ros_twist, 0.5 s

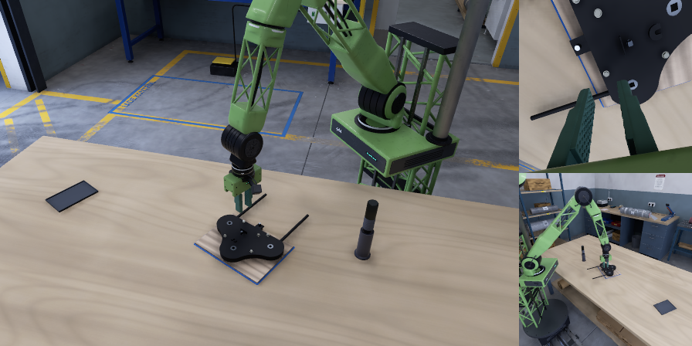R 691 176 86, 0 0 -100, 94 34 0, 27. Base. Camera 1059 1078 923, -34 -73 -59, -91 42 0

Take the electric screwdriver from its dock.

twist: {linear: {x: 0.002, y: -0.001, z: 0.079}, angular: {x: 0.00, y: 0.00, z: 0.00}}
gripper: {position: 0.027}
cmd_vel: {linear: {x: 0.000, y: 0.000}, angular: {z: 0.000}}
